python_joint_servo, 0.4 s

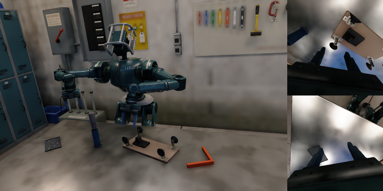R joints 98 54 -90 110 -83 94 -160, 429 -231 183, 0 0 -100, -58 81 0, 78. L joints 81 53 -79 106 -106 78 -125, 520 222 141, 35 -10 -93, -2 99 -11, 62. Torso joints 322. Base. Camera 1489 745 677, -87 -37 -32, -36 93 -10
right.servo_j([1.713, 0.942, -1.573, 1.917, -1.451, 1.649, -2.787])
right.gripper.move(0.078)
left.servo_j([1.421, 0.931, -1.385, 1.851, -1.857, 1.364, -2.175])
left.gripper.move(0.062)
torso.move(0.322)
base.move(0.000, 0.000, 0.000)

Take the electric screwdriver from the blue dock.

left.servo_j([1.577, 0.822, -1.280, 1.708, -1.673, 1.655, -1.629])
